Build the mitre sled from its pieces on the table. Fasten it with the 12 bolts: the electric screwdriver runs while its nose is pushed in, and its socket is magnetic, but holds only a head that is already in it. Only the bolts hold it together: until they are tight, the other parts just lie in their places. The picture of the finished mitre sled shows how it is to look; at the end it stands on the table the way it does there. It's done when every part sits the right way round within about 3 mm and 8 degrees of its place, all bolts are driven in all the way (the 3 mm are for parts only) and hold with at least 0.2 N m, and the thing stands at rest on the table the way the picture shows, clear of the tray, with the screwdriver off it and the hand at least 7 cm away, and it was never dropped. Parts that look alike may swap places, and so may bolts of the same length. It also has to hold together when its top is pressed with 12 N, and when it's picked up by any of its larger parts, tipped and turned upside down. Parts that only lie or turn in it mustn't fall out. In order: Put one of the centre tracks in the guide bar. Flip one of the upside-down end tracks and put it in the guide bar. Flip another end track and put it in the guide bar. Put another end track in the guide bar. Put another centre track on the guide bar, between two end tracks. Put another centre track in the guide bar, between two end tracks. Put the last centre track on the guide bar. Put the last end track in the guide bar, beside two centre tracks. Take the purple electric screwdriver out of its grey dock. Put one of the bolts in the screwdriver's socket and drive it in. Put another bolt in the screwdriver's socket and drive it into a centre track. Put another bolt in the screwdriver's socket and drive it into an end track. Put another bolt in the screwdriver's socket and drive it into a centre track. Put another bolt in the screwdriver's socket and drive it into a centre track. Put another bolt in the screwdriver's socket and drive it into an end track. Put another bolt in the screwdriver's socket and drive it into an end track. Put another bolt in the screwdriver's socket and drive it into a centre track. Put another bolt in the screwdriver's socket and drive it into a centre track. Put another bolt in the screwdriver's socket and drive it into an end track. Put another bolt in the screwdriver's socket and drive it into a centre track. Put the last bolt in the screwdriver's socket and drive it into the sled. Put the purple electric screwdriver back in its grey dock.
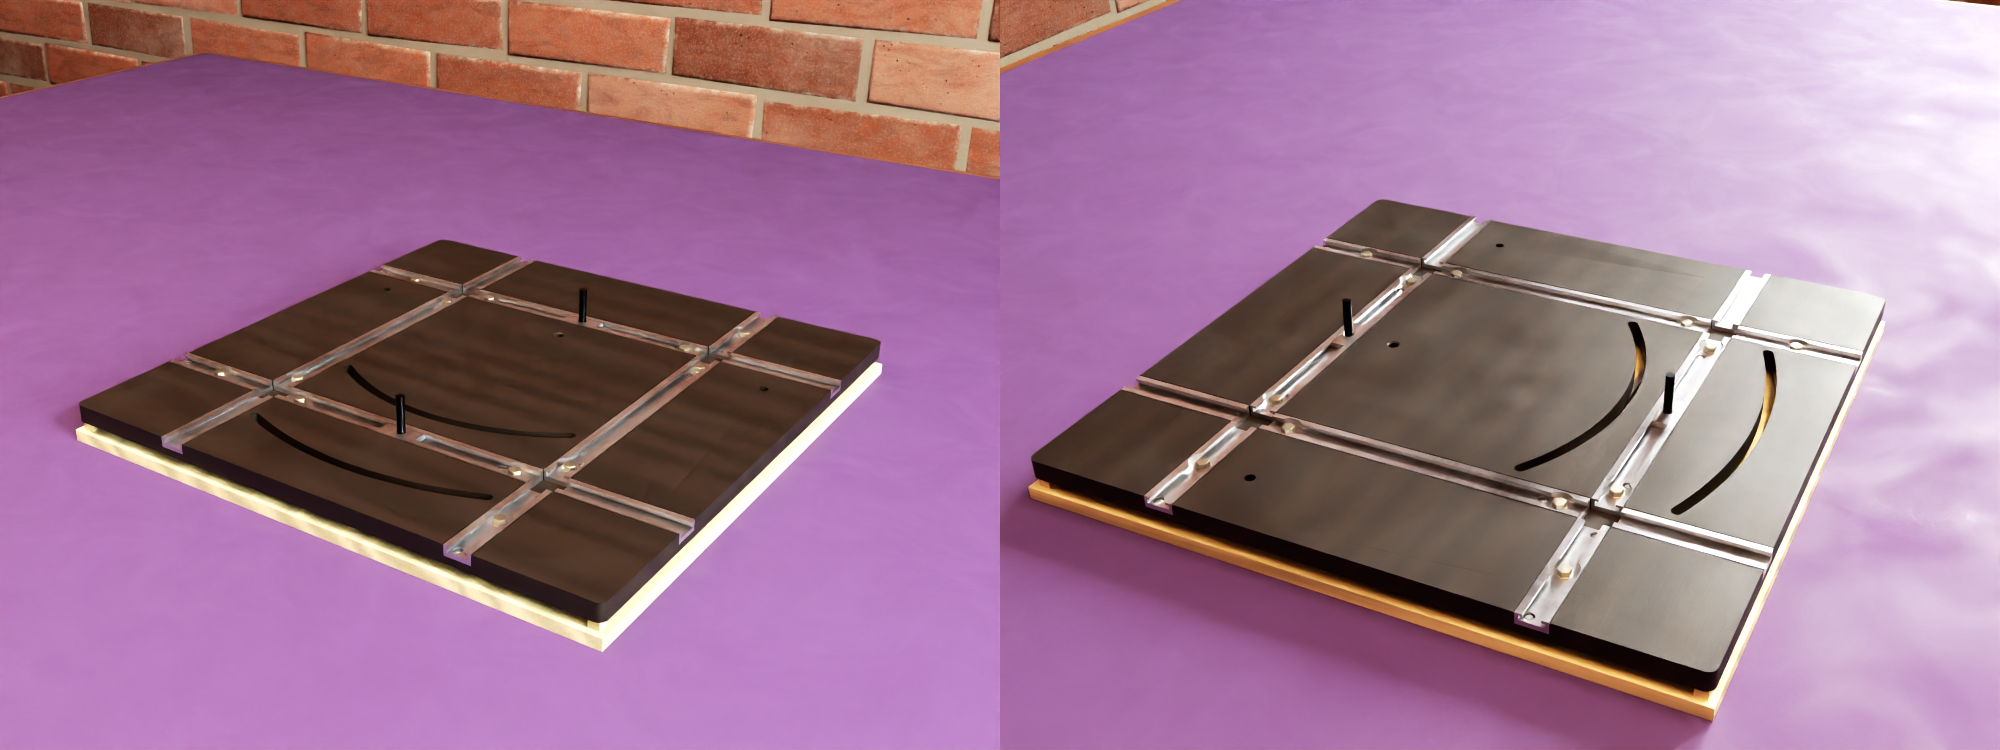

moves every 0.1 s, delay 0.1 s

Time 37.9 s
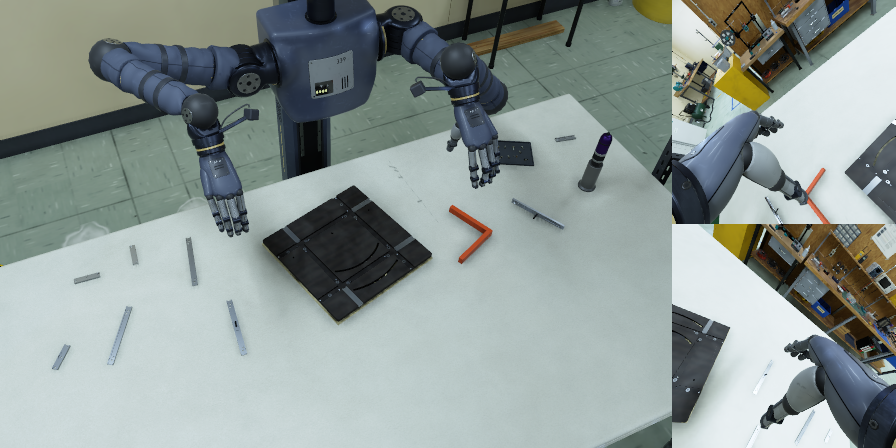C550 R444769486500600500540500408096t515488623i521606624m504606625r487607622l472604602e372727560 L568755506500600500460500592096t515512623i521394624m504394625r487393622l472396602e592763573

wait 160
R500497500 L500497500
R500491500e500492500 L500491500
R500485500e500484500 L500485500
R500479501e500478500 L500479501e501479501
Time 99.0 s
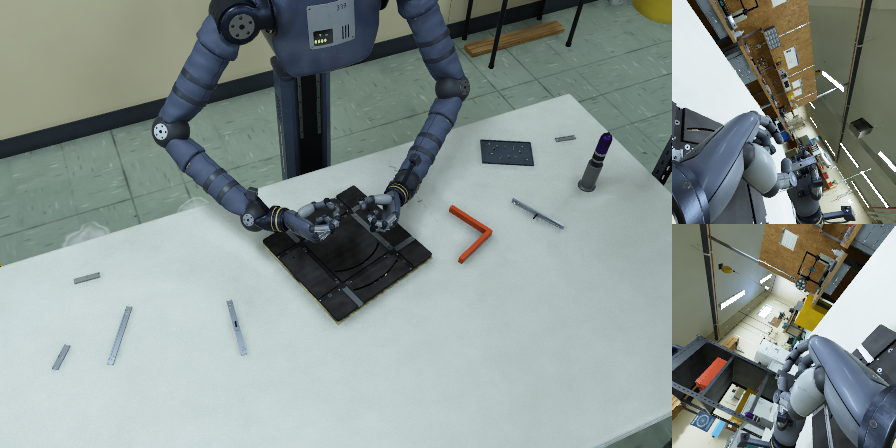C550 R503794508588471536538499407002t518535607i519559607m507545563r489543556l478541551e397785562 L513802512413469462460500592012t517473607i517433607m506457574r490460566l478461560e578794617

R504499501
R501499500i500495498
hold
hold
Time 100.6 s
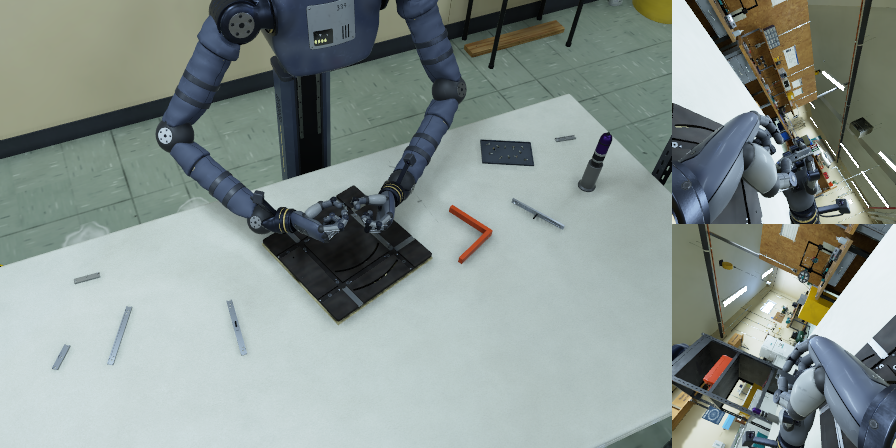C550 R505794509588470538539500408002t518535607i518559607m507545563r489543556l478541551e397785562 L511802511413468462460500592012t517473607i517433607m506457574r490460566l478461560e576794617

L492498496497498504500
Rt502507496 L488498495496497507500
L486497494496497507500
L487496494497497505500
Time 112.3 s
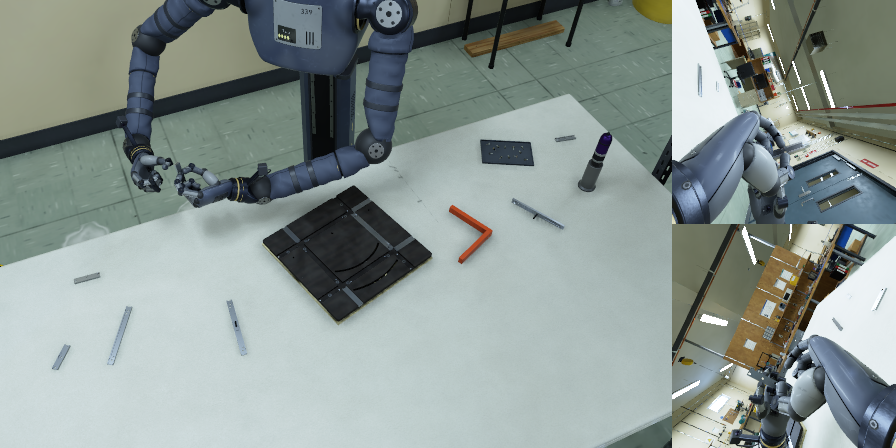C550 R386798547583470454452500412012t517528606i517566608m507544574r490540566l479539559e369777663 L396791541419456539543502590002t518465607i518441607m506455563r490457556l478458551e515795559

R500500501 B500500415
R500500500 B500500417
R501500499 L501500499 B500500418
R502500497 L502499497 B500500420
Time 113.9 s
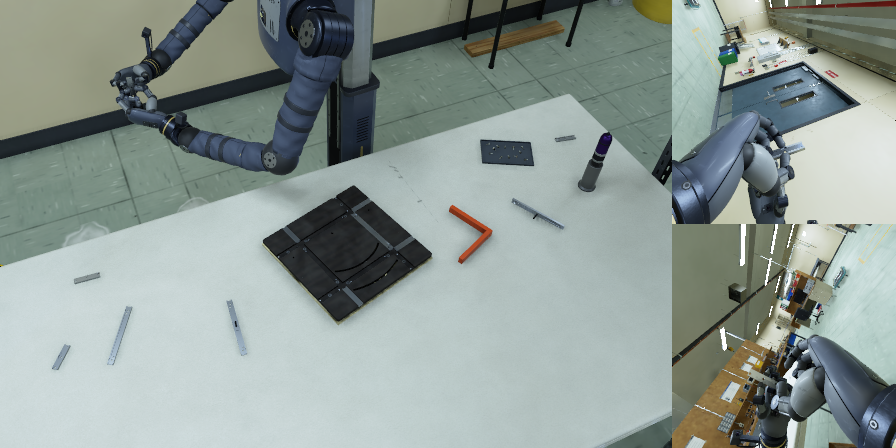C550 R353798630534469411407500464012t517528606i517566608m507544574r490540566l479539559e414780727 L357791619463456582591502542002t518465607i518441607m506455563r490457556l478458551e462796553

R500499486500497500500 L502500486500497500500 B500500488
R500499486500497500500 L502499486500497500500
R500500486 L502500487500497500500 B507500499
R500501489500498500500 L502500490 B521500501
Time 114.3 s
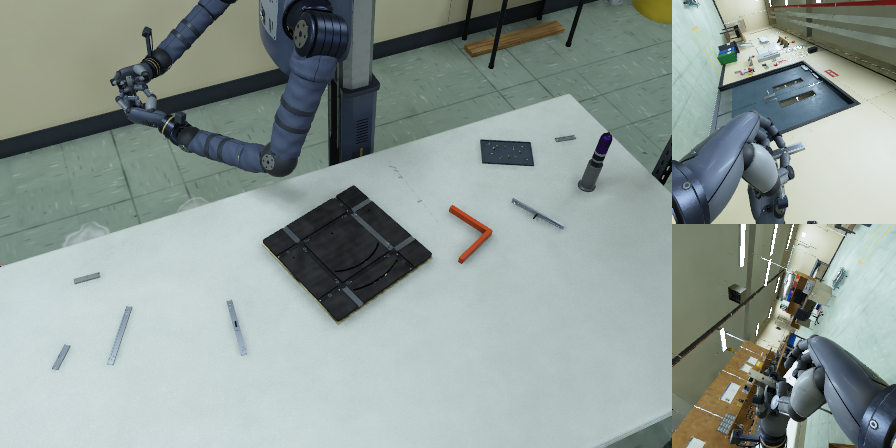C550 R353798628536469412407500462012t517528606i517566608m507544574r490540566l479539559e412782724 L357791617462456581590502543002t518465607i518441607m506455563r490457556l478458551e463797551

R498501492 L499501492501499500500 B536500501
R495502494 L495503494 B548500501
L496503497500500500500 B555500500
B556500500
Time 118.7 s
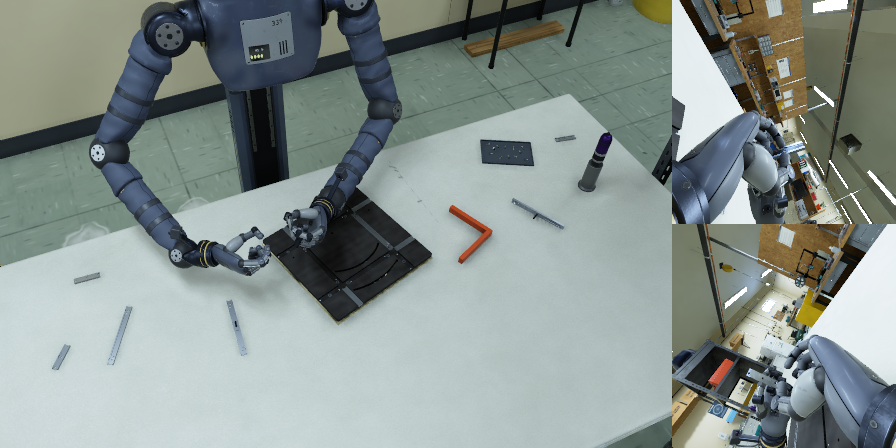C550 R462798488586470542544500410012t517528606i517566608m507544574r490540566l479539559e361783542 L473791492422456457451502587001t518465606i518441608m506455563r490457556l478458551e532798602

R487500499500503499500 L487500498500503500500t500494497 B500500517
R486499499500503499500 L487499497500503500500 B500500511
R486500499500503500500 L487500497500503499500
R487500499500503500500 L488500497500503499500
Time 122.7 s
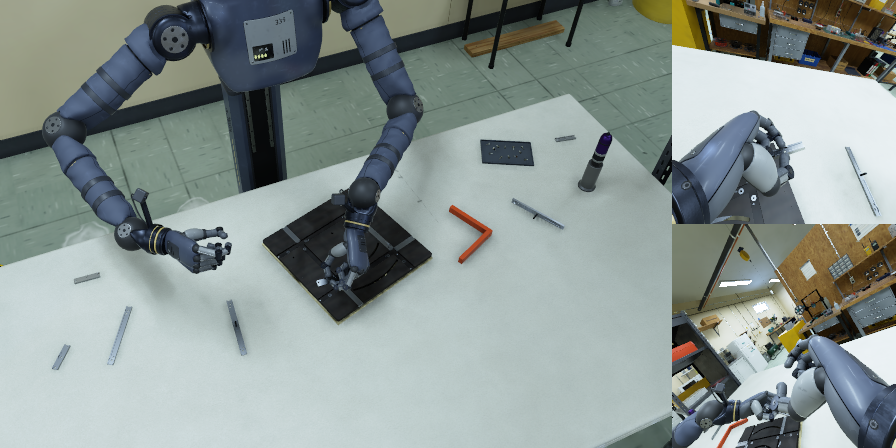C550 R444773467594515530533470410013t517527606i517567608m507544574r490540566l479539559e343758535 L495817471438572470447489584001t517464606i518441608m506455563r490457556l478458551e543781581

L502514502508498483500
L500513504507497483500
L498514507506496483500
L496514509505496483500
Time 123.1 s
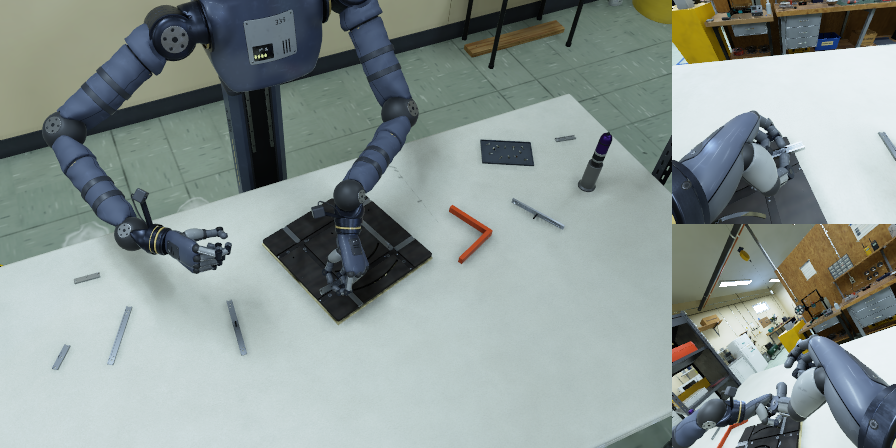C550 R444773467594515530533470410013t517527606i517567608m507544574r490540566l479539559e343758535 L496824473459588476441494581001t517464606i518441608m506455563r490457556l478458551e538781576

L495516510505496485500i501506496
L496517508503497490500
L497517506502498494500
L499514503
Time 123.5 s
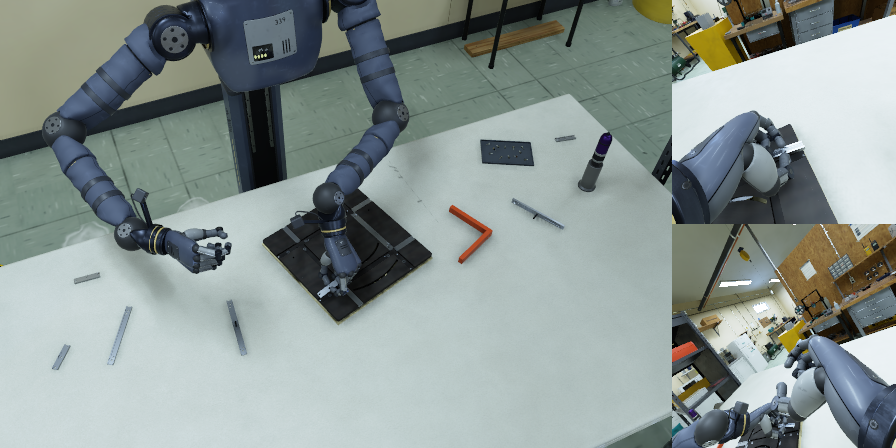C550 R444773467594515530533470410013t517527606i517567608m507544574r490540566l479539559e343758535 L495831476475595480437500578001t517464606i518441607m506455563r490457556l478458551e533782575

L500508501t501495498
Li501506497
L500500500
hold
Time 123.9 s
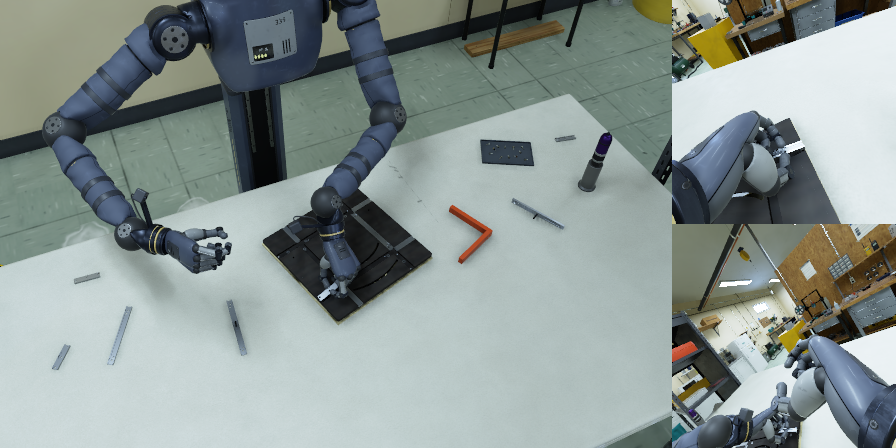C550 R444773467594515530533470410013t517527606i517567608m507544574r490540566l479539559e343758535 L495834476476595480437500578001t518465606i518441607m506455563r490457556l478458551e532783576

hold
hold
hold
L500500500
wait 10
Lt500494497
hold
hold
hold
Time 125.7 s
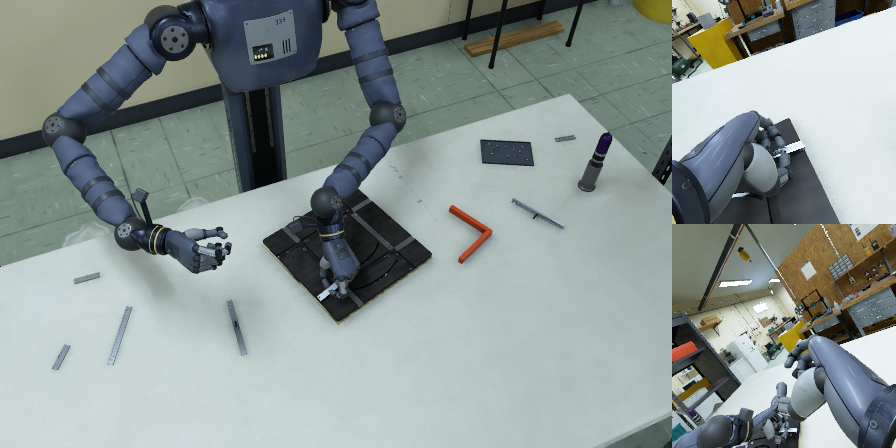C550 R444773467594515530533470410013t517527606i517567608m507544574r490540566l479539559e343758535 L495834476476595480437500578001t517465606i518441607m506455563r490457556l478458551e532783576

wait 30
Lt501494497
hold
hold
hold
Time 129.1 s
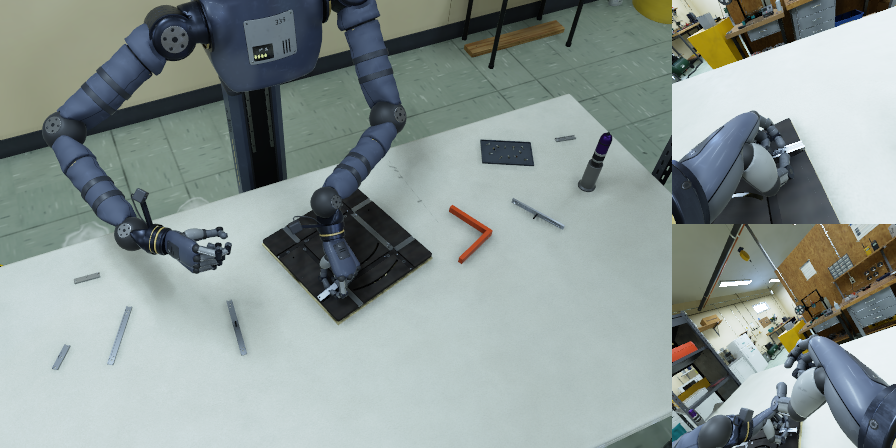C550 R444773467594515530533470410013t517527606i517567608m507544574r490540566l479539559e343758535 L495834476476595480437500578001t518465606i518441607m506455563r490457556l478458551e532783576

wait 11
L500500501
L501499506
L503498513499500499500e510502508
L505497523
L507496532499500499500
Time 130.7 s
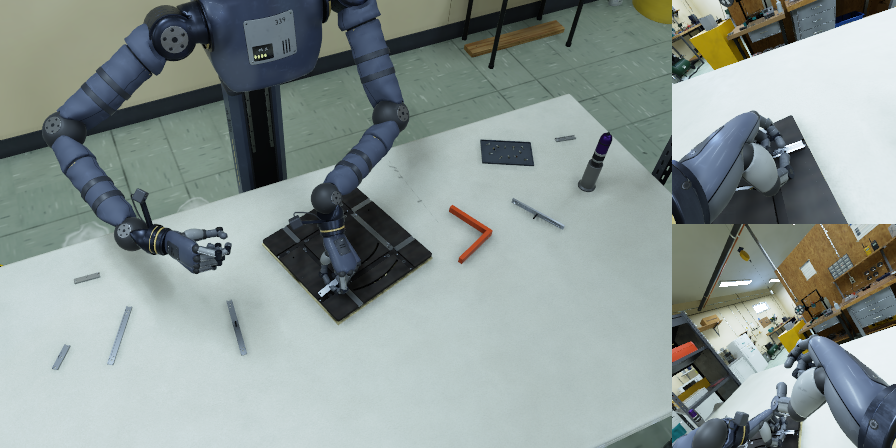C550 R444773467594515530533470410013t517527606i517567608m507544574r490540566l479539559e343758535 L496833482477595479437502578001t518465606i518441607m506455563r490457556l478458551e536784580

L508497537499500499500
L508497540499500499500
L507497542499500499500e521505531
L507497542499500499500
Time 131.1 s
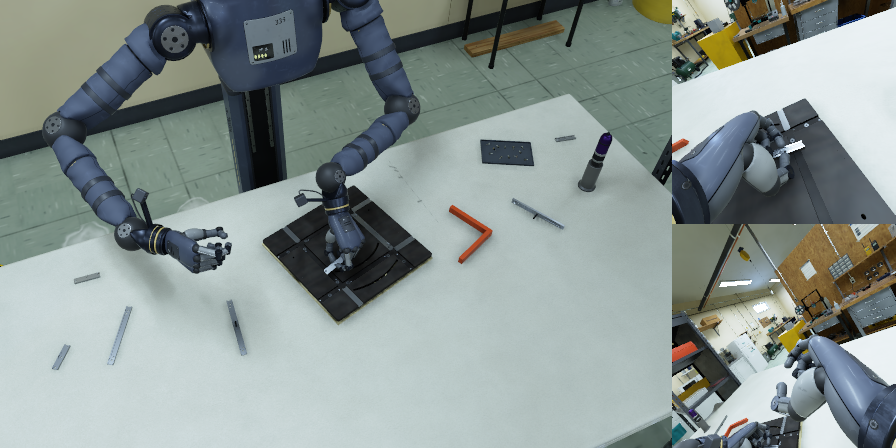C550 R444773467594515530533470411013t517527606i517567608m507544574r490540566l479539559e343758535 L499831499478595477437504577001t518465606i518441607m506455563r490457556l478458551e544788593

L508498540499500499500
L507498537499500499500
L506501529499500499500e512500522
L504505519499500499500
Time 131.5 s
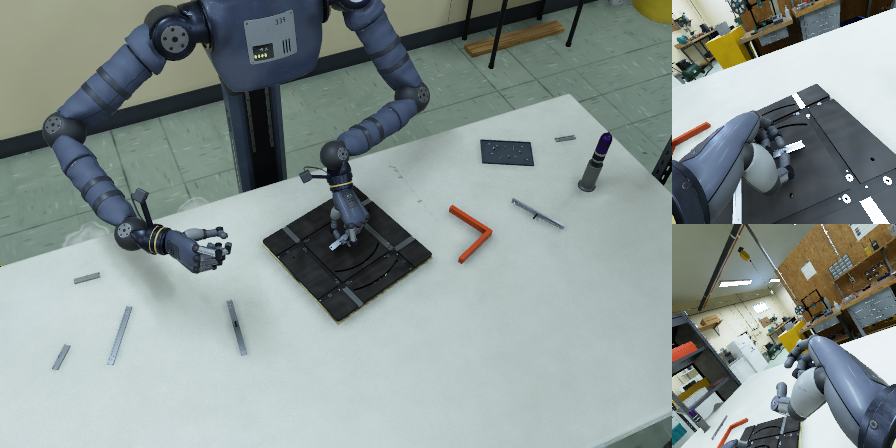C550 R444773468594515530533470411013t517527606i517567608m507544574r490540566l479539559e343758535 L502830514480595475437507577001t518465606i518441607m506455563r490457556l478458551e551788606

L502509510
L500510503t501496498i501504498
L500509500t500499499i500501499
L500507499t500501500i500499500
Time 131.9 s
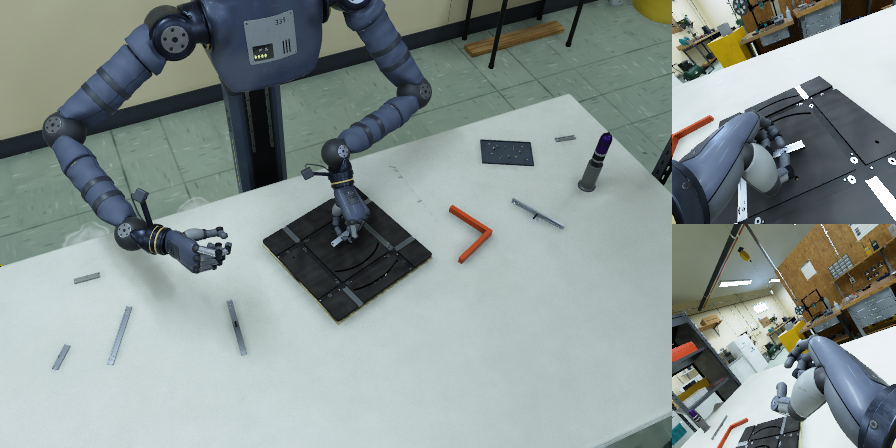C550 R444773467594515530533470410013t517527606i517567608m507544574r490540566l479539559e343758535 L503834517480595474437508577001t518465606i518441607m506455563r490457556l478458551e551789608

Lt500503500i500498500
L499502500t500504502i500496500
Lt500504500i499496500m500500502r500501501l500501501
L500502500t500503500i499496500m500501506r500503503l500500503
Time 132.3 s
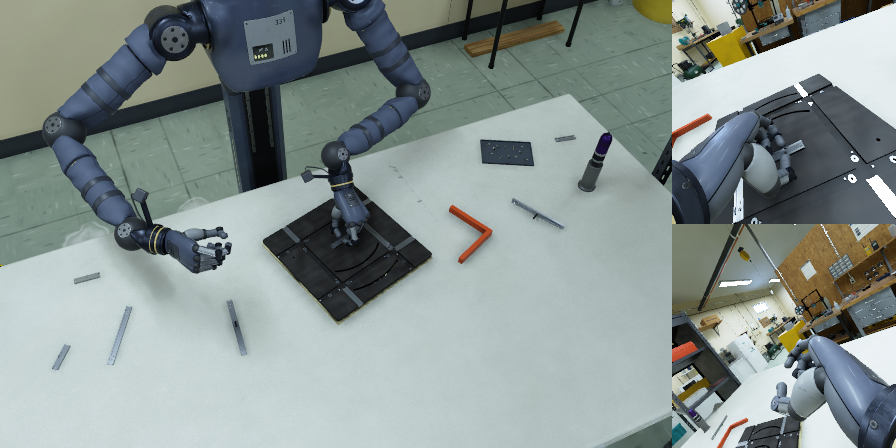C550 R444773467594515530533470411013t517527606i517567608m507544574r490540566l479539559e343758535 L502836517480595475437508577007t518468607i518438607m506455563r490458556l478458551e551789608

L500503499t500502499m500502507r500502506l501502505
L499503500m500501507r500501504l500501503
L499502500t500501500m500500506r500500503l501502505
L500502500r500500502l501501503
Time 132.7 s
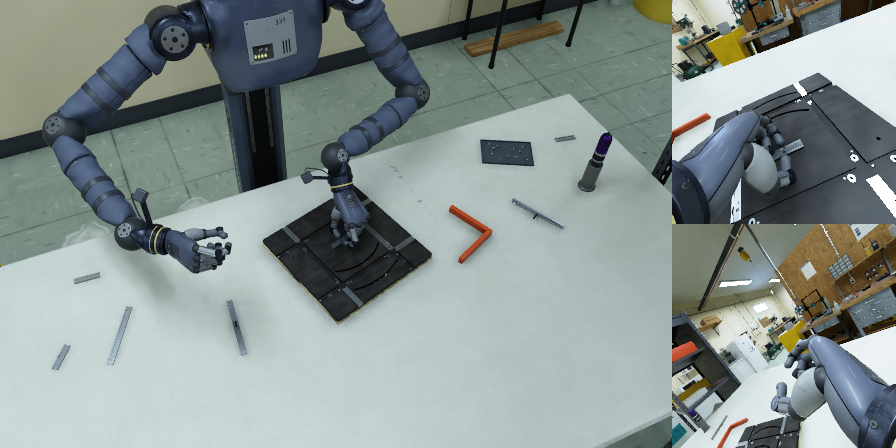C550 R444773467594515530533470411013t517527606i517567608m507544574r490540566l479539559e343758535 L502836517480595474437508577008t518469605i518435607m506457571r490460561l478460556e550790608

Lt500502501
Lr500500502l500500501
Lt500501501m500500501r500500503l500500501
Lt500498500i500502499m499500500r500500502
Lt500496499i501504498m500500497r500499499l500500498
Lt500495499i501506498r500500497l501500497
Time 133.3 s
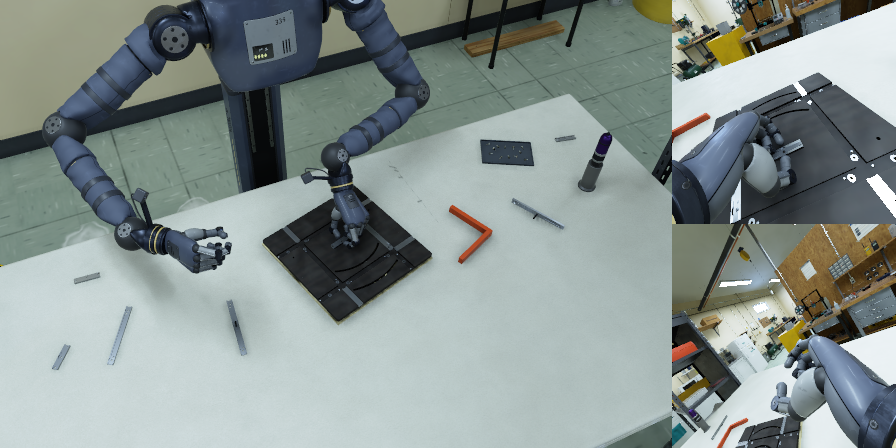C550 R444773467594515530533470411013t517527606i517567608m507544574r490540566l479539559e343758535 L502837517480595475437508577008t518469605i518436607m506457574r490460565l479461559e550790608

Lt500495499m500500497r500500497
Lm500500497r500500497l501499498
Lt500497500i500503500m500500497r500500497l500500498
Lt500497499m500500497l500500498
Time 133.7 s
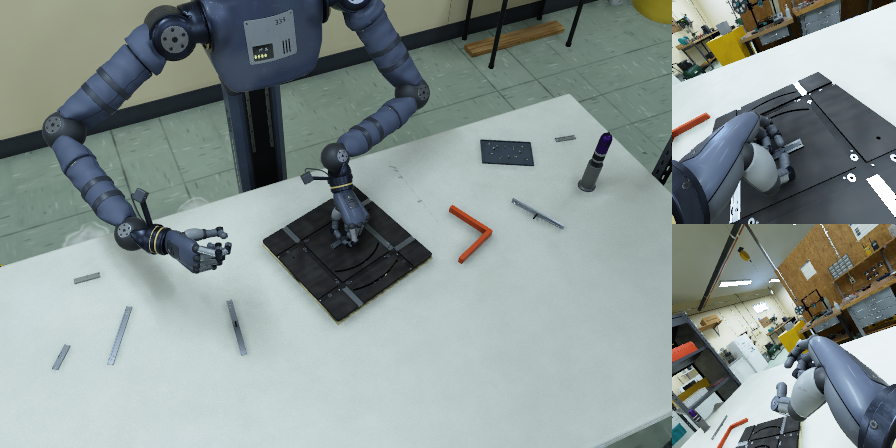C550 R444773467594515530533470411013t517527606i517567608m507544574r490540566l479539559e343758535 L502837517480595475437508577002t518465605i518439606m506457569r490460562l479460556e550790608

Lt500496499i500504499m500500497r500499497l500500498
Lt500495499i501505499m500500497r500499497l500499498
Li501505498m500500497l500499498
Lr500499498l500499498
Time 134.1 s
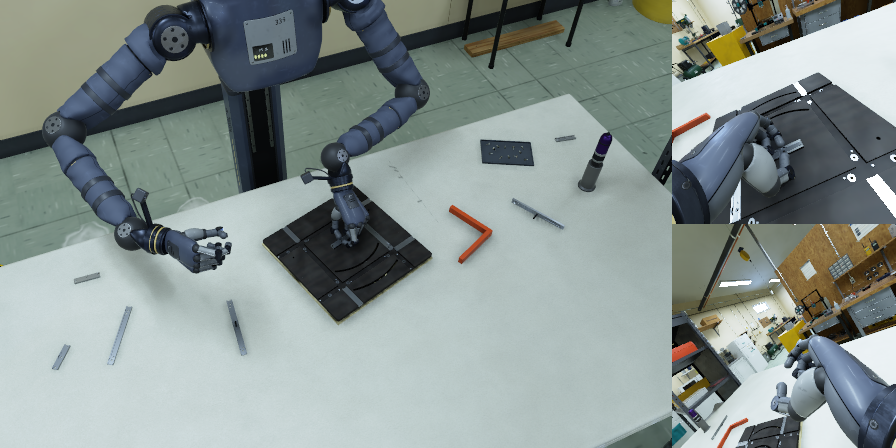C550 R444773467594515530533470411013t517527606i517567608m507544574r490540566l479539559e343758535 L502837517480595474437508577002t518465605i518440607m506456565r490459558l479460553e550790608

Lm500499498
Ll500499499
Lm500499499r500499499
hold
L500500500r500499499
L500497500
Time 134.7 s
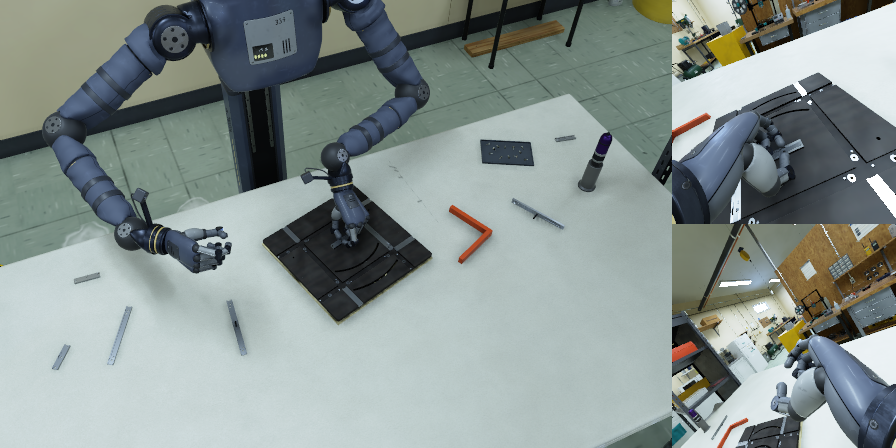C550 R444773467594515530533470411013t517527606i517567608m507544574r490540566l479539559e343758535 L502836517480595475437508577002t518465606i518440607m506455563r490458556l478459551e550790608

L500489498
L500480494t501494497i501505498e503495490
L498472489
L497467483501500501500
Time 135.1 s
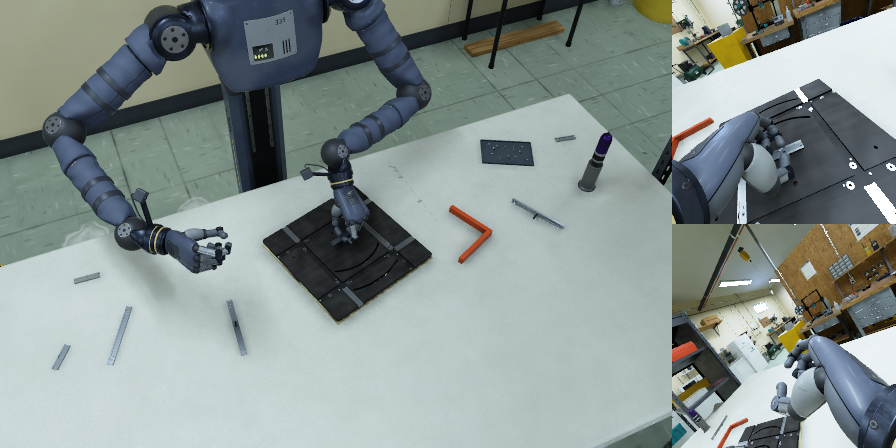C550 R444773467594515530533470411013t517527606i517567608m507544574r490540566l479539559e343758535 L502829514480595474437508577002t518465606i519440607m506455563r490457556l478458551e551788605

L496468475502500501500
L495474467502500501500e492491466
L493484461502500501500
L493492457
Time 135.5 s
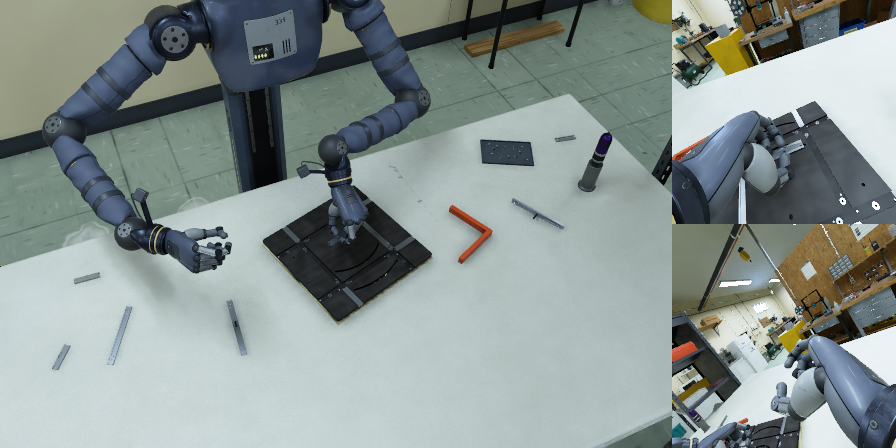C550 R444773467594515530533470410013t517527606i517567608m507544574r490540566l479539559e343758535 L500818501479595477437504577002t518465606i519440607m506455563r490457556l478458551e548785591

L493500455501500501500
L493506455501500502500e479490468
L494515461501500502500
L496523469501500501500
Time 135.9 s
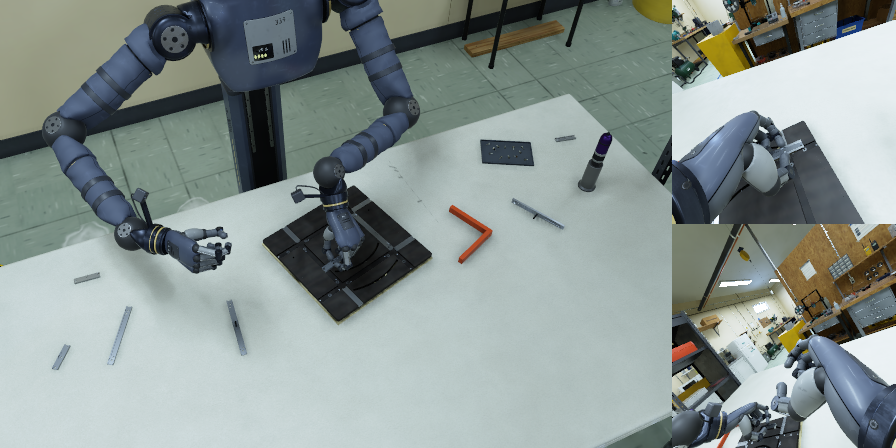C550 R444773467594515530533470410013t517527606i517567608m507544574r490540566l479539559e343758535 L497820482477595479437501577002t518465606i519440607m506455563r490457556l478458551e538781578

L497528480
L498527488
L499522495
L500514499
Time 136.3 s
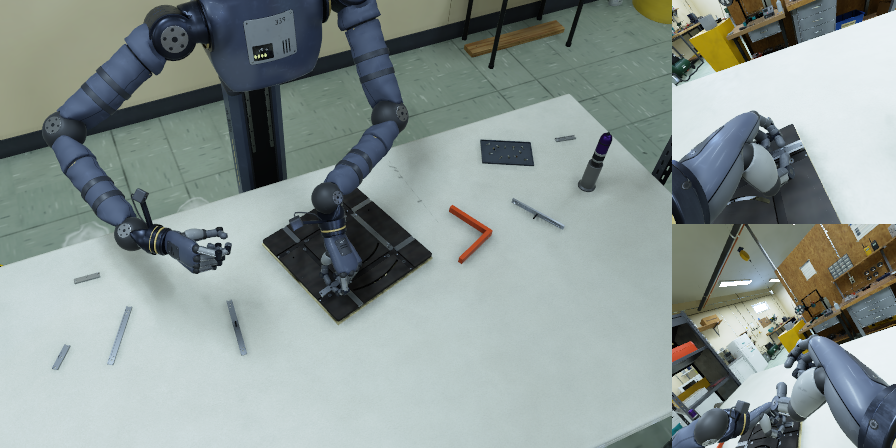C550 R444773467594515530533470410013t517527606i517567608m507544574r490540566l479539559e343758535 L496831475476595480437500577002t518465606i519440607m506455563r490457556l478458551e532782575

L500507501
L500503501
hold
hold
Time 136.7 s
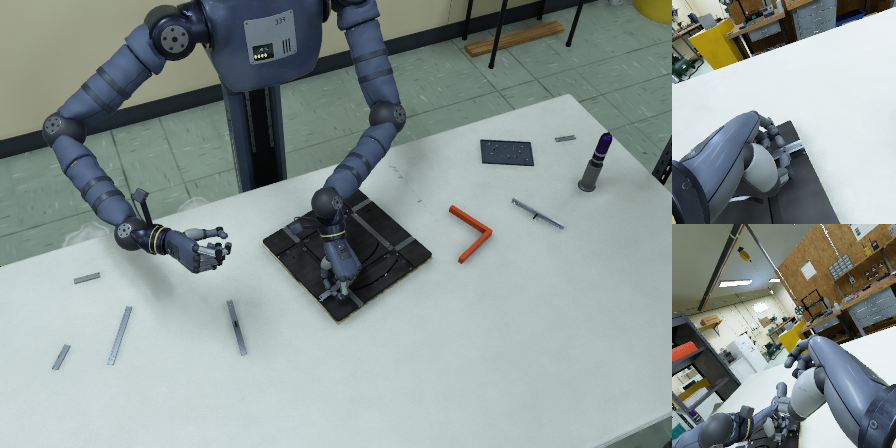C550 R444773467594515530533470410013t517527606i517567608m507544574r490540566l479539559e343758535 L496833476476595480437501577002t518465606i519440607m506455563r490457556l478458551e531782575

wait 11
L500501501501500501500
L500502502
L499504503502500502500
L497505504503500504500
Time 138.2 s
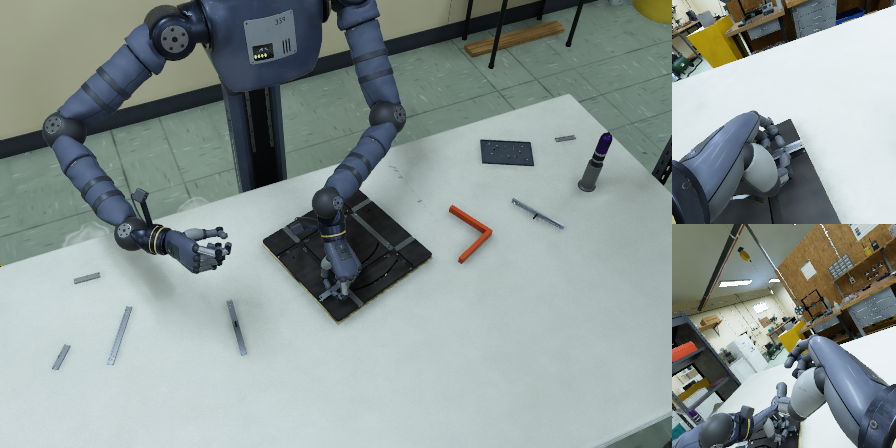C550 R444773467594515530533470410013t517527606i517567608m507544574r490540566l479539559e343758535 L496834476475595482437498577002t518465606i519440607m506455563r490457556l478458551e531783575

L497505503503500504500
L498505502
L500504501501500501500
L501502500
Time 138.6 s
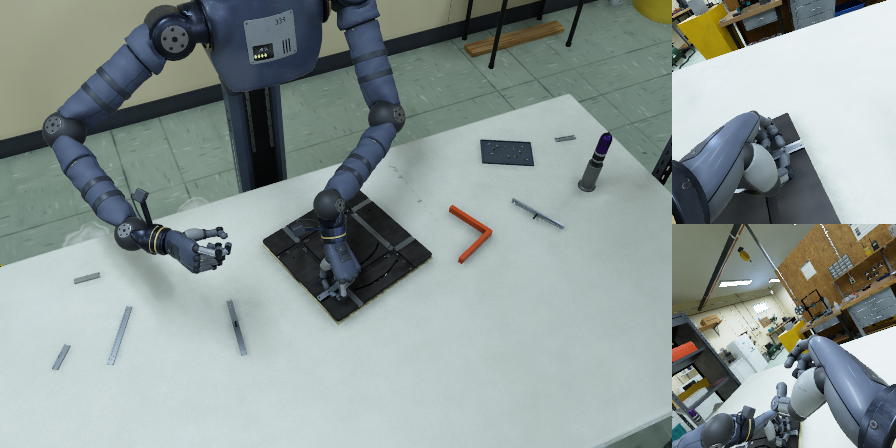C550 R444773467594515530533470410013t517527606i517567608m507544574r490540566l479539559e343758535 L494836477471594484437493577002t518465606i519440607m506455563r490457556l478458551e531783576

L502501499500500500500
L502501498499500499500
L502501498e502498497
L502501498
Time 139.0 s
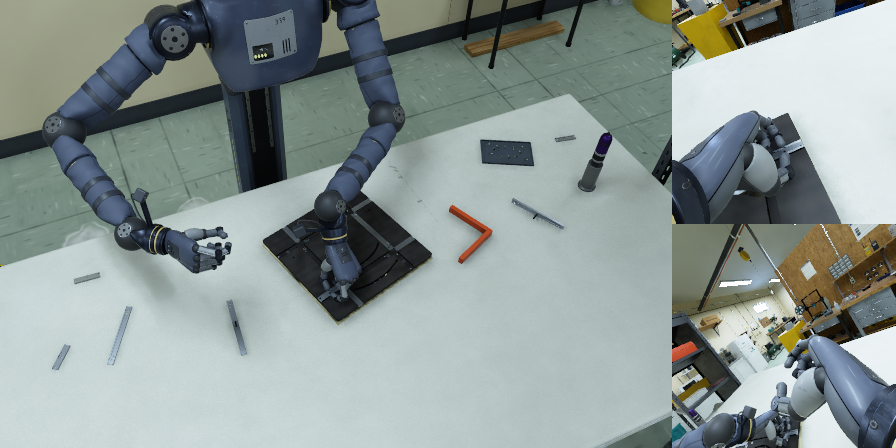C550 R444773467594515530533470411013t517527606i517567608m507544574r490540566l479539559e343758535 L495837477472594484437494577002t518465606i519440607m506455563r490457556l478458551e531783575

L502501498499500500500
L502501498499500499500
L501501499498500498500
L501501499496500497500i500504499
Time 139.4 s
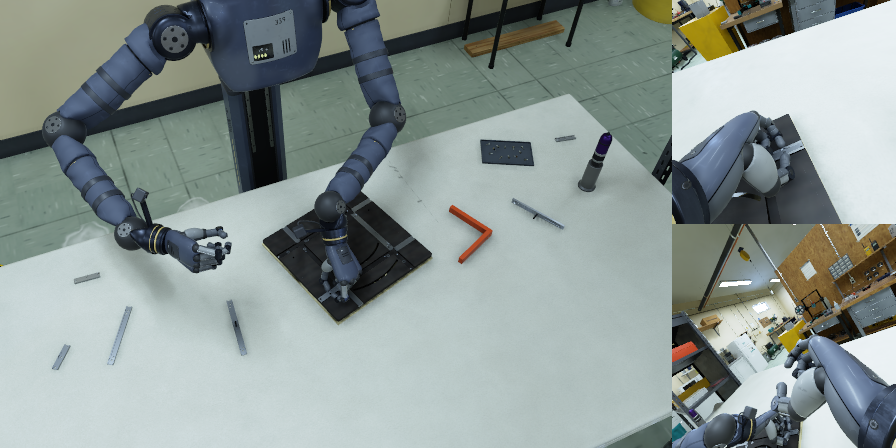C550 R444773468594515530533470411013t517527606i517567608m507544574r490540566l479539559e343758535 L495837476473595482437497577002t518466606i519441607m506455563r490457556l478458551e531783575

L501502500496500497500
L501502500t501494497i500503499
L500502500499500499500t500497499i500501499
L500502501t500501500i500500499
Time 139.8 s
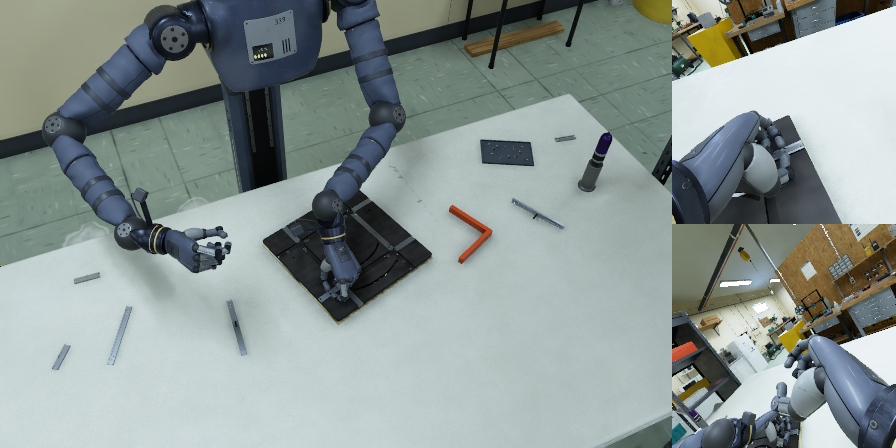C550 R444773468594515530533470411013t517527606i517567608m507544574r490540566l479539559e343758535 L495837476476595478437502578002t518466606i518441607m506455563r490457556l478458551e531784576

Lt500502500i500498499
R501500500 Lt500504501i500497500
L500502501501500500500
L499502501501500501500t499504501
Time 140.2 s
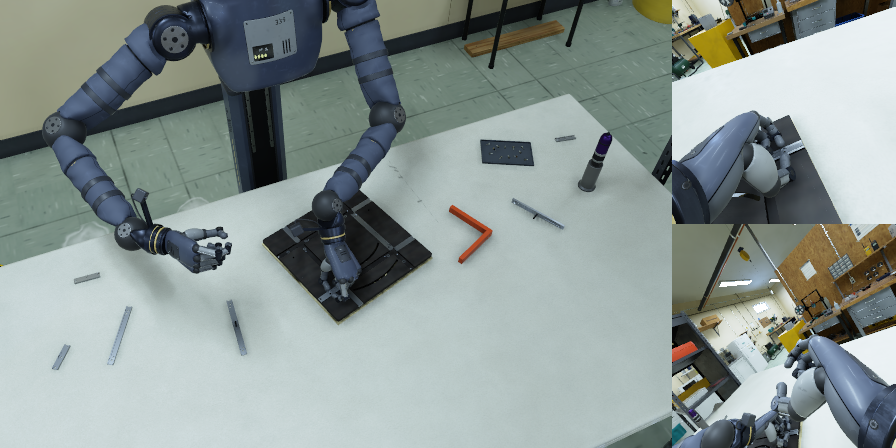C550 R444773467594515530533470411013t517527606i517567608m507544574r490540566l479539559e343758535 L496837476476595478437501578005t518467605i518438607m506455563r490457556l478458551e531784576

L499503501501500501500i500499500m500500501r500500501
hold
Lt499503502i500499500
hold
Lt499504502
hold
Lt499504502
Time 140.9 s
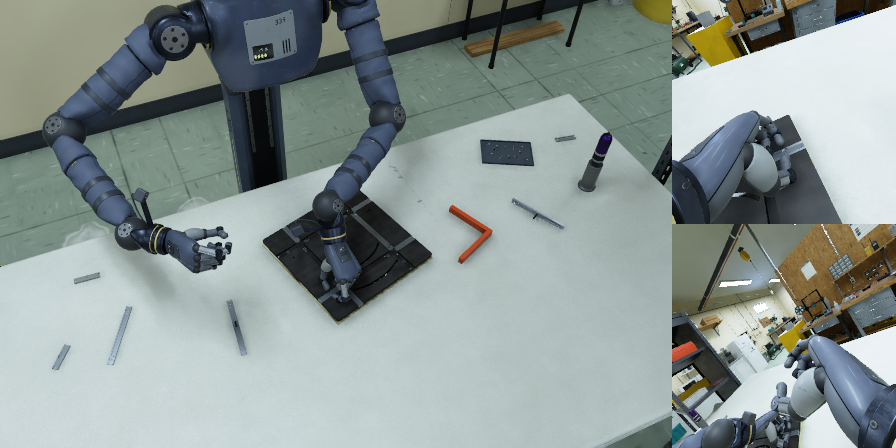C550 R444773467594515530533470411013t517527606i517567608m507544574r490540566l479539559e343758535 L496837476475594479437500578008t518469605i518437607m506455564r490457557l478458551e531784576

L499501501t499504503
L499499501
L499493501
L499486501501500500500t499504501i500498500
L498482503503500499500t499509499i499490500m500501504r500502504l500502504
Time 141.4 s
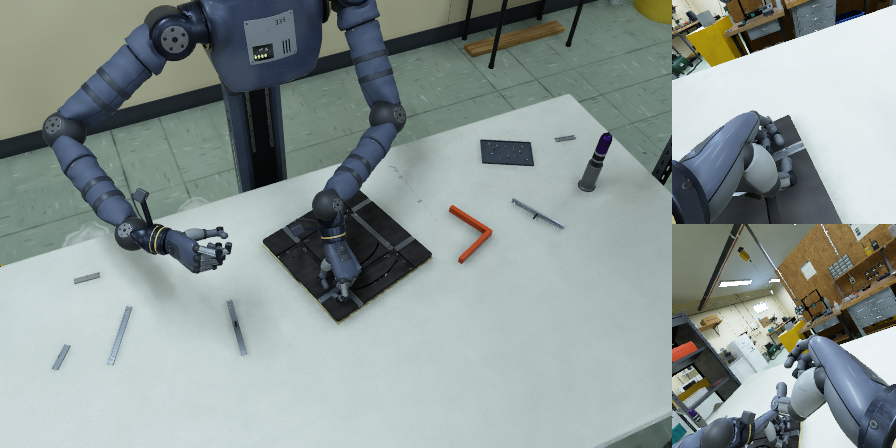C550 R444773467594515530533470410013t517527606i517567608m507544574r490540566l479539559e343758535 L495835477475595480437500578011t517473608i518437607m506455564r490457557l478458551e532783576

L496482507507501497500t498515503i497482506m500501507r500502506l500502505
L495486511512501496500t498516511i497477517m500501507r500502506l500502506
L494491513515501495500t499518516i498481517m500500506r500501505l500501505
L493494514516502494500m500500504e493488484
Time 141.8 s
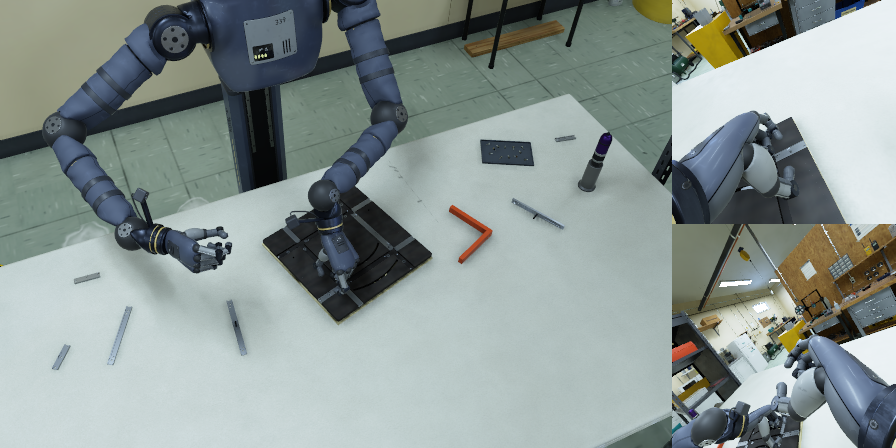C550 R444773467594515530533470411013t517527606i517567608m507544574r490540566l479539559e343758535 L494828481479597492437492577038t515488615i515415620m506457571r490460563l478461557e531780572

L493495515516502494500t501507506i500496503r500500502
L495496512513501496500
L496497508509501497500t501501501r500500501
L499500504505501498500
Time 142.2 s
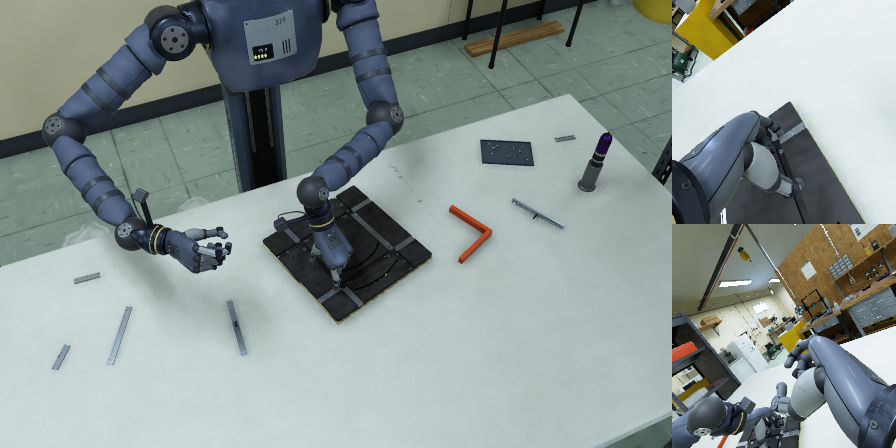C550 R444773467594515530533470410013t517527606i517567608m507544574r490540566l479539559e343758535 L491826487486598513438481576051t516498624i515407626m506457574r490460565l478461559e528776567

L500503501t499501500
L500505500
L500508500
L500508501
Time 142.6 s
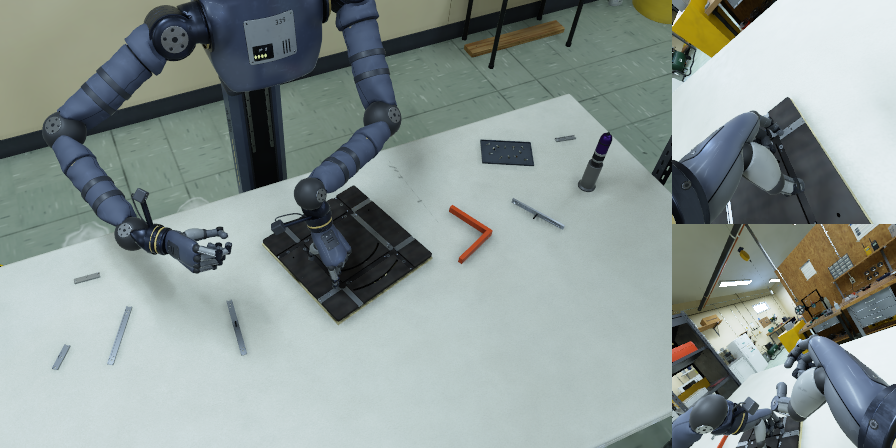C550 R444773467594515530533470410013t517527606i517567608m507544574r490540566l479539559e343758535 L491828488487598516438480576052t516499625i515407626m506457574r490460566l478461559e527777567

L500507501
L500506500
L500504499
L500503500i500501500
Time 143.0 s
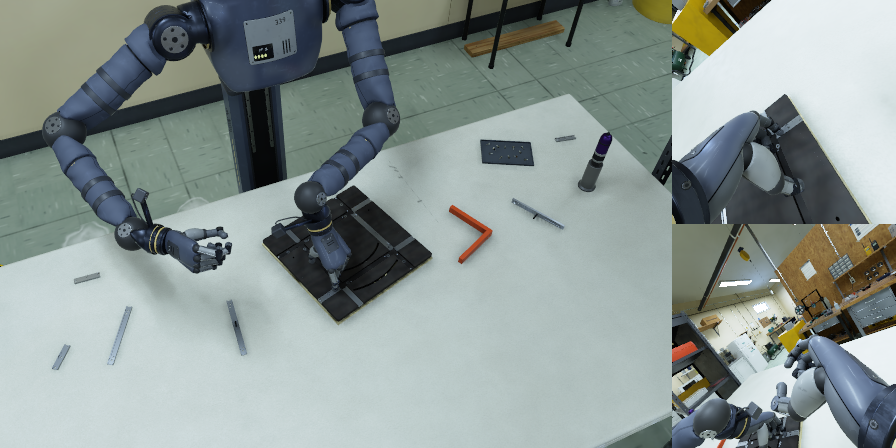C550 R444773467594515530533470411013t517527606i517567608m507544574r490540566l479539559e343758535 L491830488487598516438480576052t515499624i515407625m506457574r490460566l478461559e527777567

L500503500
Li501501500
hold
L500503501
hold
hold
Li502501500
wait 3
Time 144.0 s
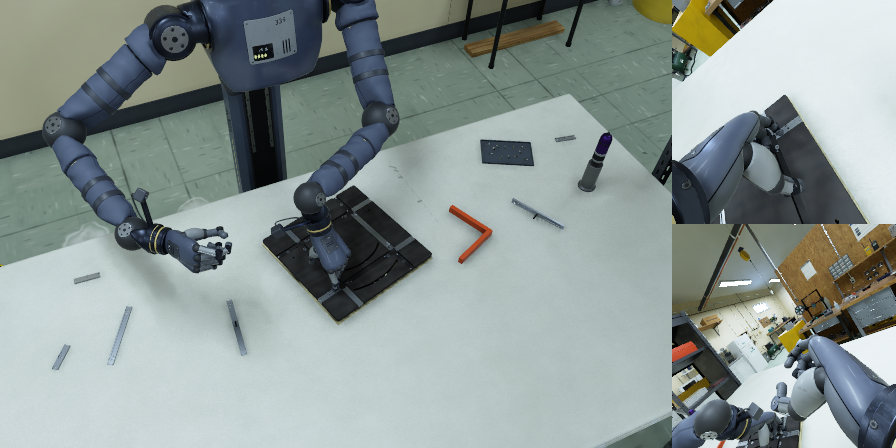C550 R444773468594515530533470411013t517527606i517567608m507544574r490540566l479539559e343758535 L491831487488598515438481576052t515499624i515408625m506457574r490460566l478461559e526777567

Li501501501
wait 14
Li501500500
hold
hold
hold
hold
hold
hold
hold
hold
hold
hold
Li500501501
hold
hold
hold
hold
hold
Li501500500
R499502501500501501500 L500502501
R496506502501503503500 L500499501i501498500
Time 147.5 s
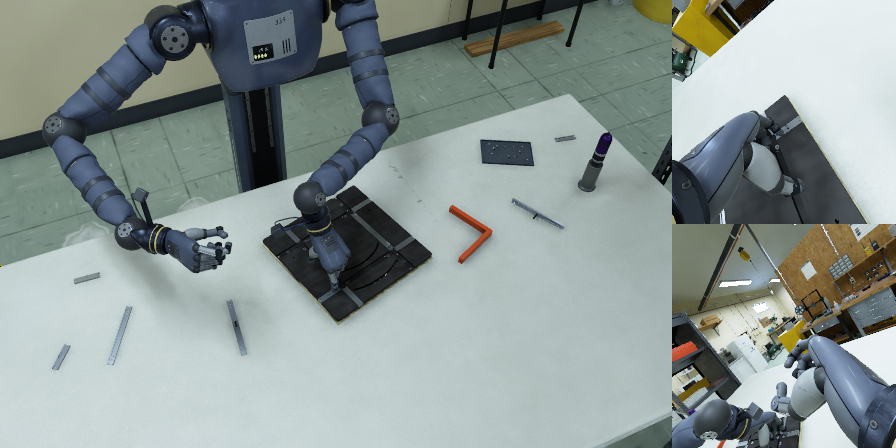C550 R444774468594515529533470410013t517527606i517567608m507544574r490540566l479539559e343758535 L491831487488598515438481576052t515499624i515408626m506457574r490460566l478461559e526777567

R492511504502506506500 L502491501500500501500t500495498i500506495
R487515507503509508500 L505482502497500502500t500490491i500510488
R483517510504511511500 L510476506493501504500t500487483i500512484
R482518513504512513500 L515476511489502506500t500490485i501510487e534505522
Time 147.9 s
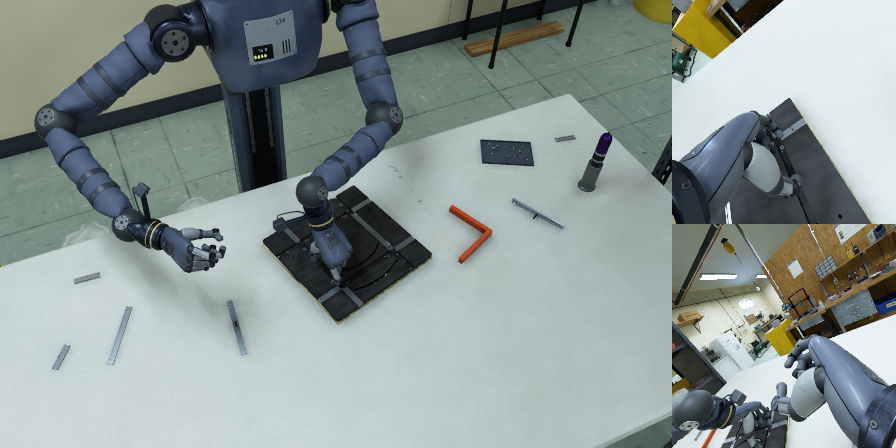C550 R438780470595526518524478406013t517527606i517567608m507544574r490540566l479539559e337753541 L493824488485598510439483578036t516489617i515418615m506457574r490460566l478461559e532778570

R481517514504512513500 L518481514486503508500t501490490i502510493
R480515514504512513500 L518488516485503509500t501490496i501510497
R479513514504511513500 L518494516485503509500t501494498i501506499
R477512514505511513500 L518498516485503510500i500505500
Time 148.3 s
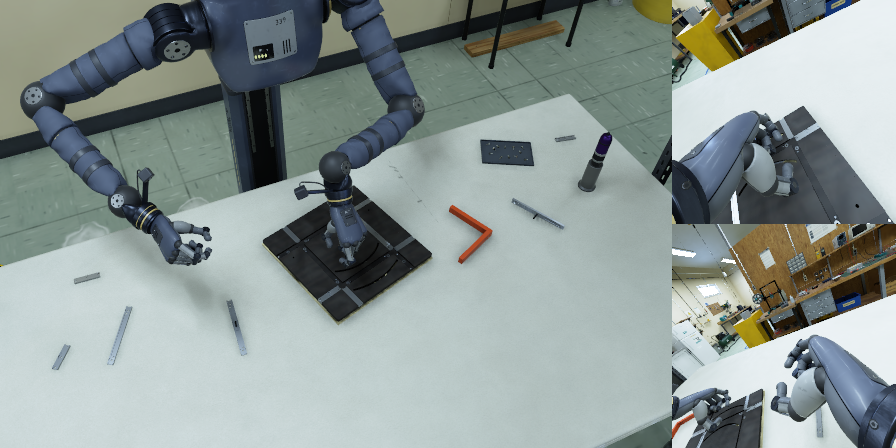C550 R429788475590544504510487401013t517527606i517567608m507544574r490540566l479539559e330745550 L500818494473596490444493583019t517477606i517430608m506457574r490460566l478461559e547782585

R475510514505511513500 L518500515485503511500i500504500
R475508515505510513500 L518501515486503511500
R475506515505509513500 L518501514487503511500t500497501
R473504515505509513500e492485523 L517501513488503511500t500496501e519497538
